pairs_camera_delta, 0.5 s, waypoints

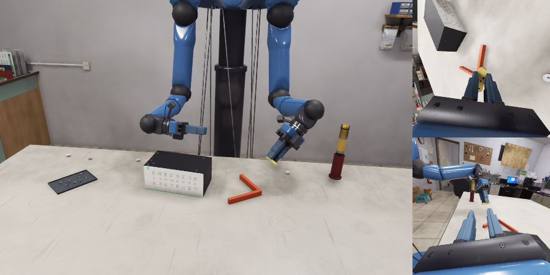R -14 -26 1182, 97 13 -20, -21 5 -98, 28. L 246 72 1118, -64 77 8, 68 50 54, 17. Base. Camera 609, 1 -92 -39

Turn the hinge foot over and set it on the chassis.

R: position x=+46 y=-11 z=+15 rotation rx=+18.9 ry=-3.3 rz=-6.1 grip=-6 | L: position x=-90 y=-63 z=+37 rotation rx=+32.0 ry=-24.3 rz=+23.3 grip=-5 | base forward=+0 left=+0 turn_left=+0.0
